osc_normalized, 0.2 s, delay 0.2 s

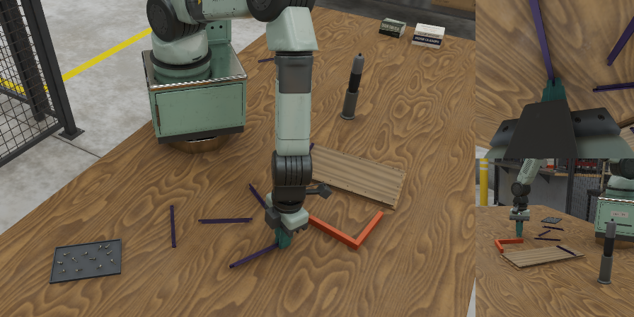R 465 118 14, 0 0 -100, -96 -28 0, 4. Camera 1068 -148 809, -74 19 -65, 24 97 1

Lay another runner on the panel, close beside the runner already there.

[-0.034, 0.019, 0.091, 0.018, -0.048, 0.204, 1.00]
